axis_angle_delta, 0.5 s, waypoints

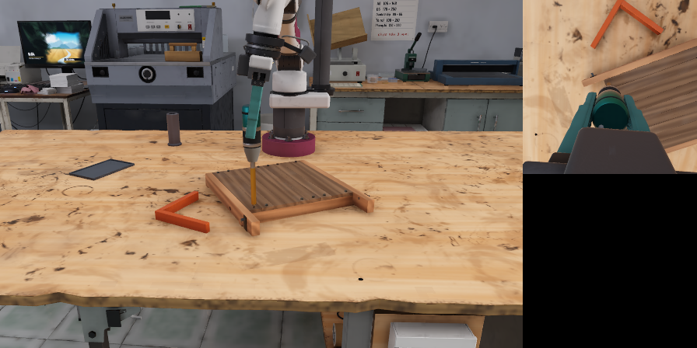R 541 -84 195, 0 -16 -99, -100 0 0, 35. Camera 1349 -32 384, -94 -4 -33, -4 100 -1

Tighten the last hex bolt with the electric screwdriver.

position: 0.0 0.0 -0.8; gripper: 2.5
